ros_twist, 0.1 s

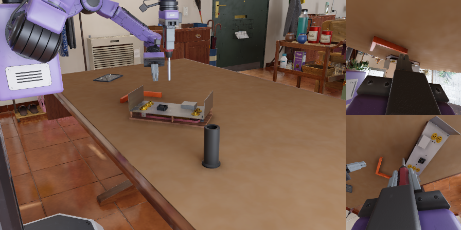R 530 -59 999, -1 1 -100, -22 -98 0, 28. L 576 162 828, -27 -65 -71, 93 -38 0, 2. Base. Camera -7 -1072 1155, 45 82 -35, 88 -48 -2

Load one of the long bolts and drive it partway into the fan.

right_twist: {linear: {x: 0.000, y: 0.000, z: 0.000}, angular: {x: 0.00, y: 0.00, z: 0.00}}
right_gripper: {position: 0.000}
left_twist: {linear: {x: -0.042, y: -0.218, z: 0.023}, angular: {x: -0.53, y: 0.18, z: 0.21}}
left_gripper: {position: 0.000}
cmd_vel: {linear: {x: 0.000, y: 0.000}, angular: {z: 0.00}}
